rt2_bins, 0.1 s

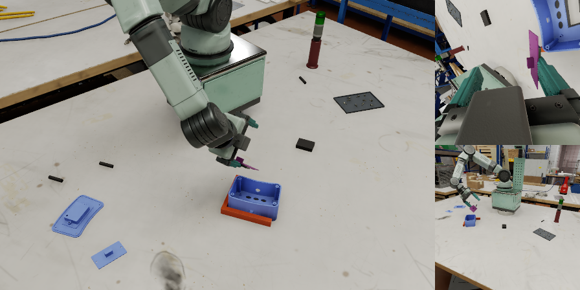R 317 -158 168, -20 68 -70, 21 -67 -71, 94. Camera 875 -688 816, -59 48 -65, 63 78 0

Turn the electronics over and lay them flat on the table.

0 137 123 127 117 124 134 0
